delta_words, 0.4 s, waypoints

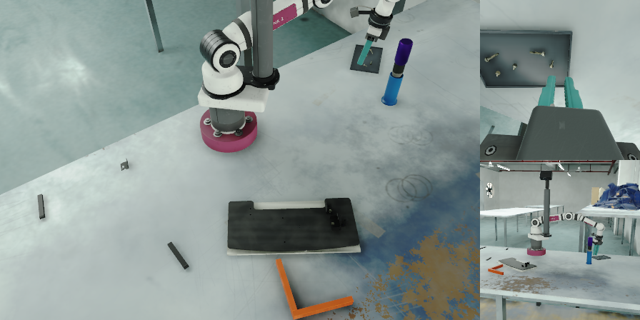R 363 819 1132, -19 98 4, -39 -4 -92, 13. Camera 857, -5 76 65, 100 6 0

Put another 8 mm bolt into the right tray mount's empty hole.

R left 5 up 4 near 10 tipnear 12 ccw 36 tipright 4 open 3
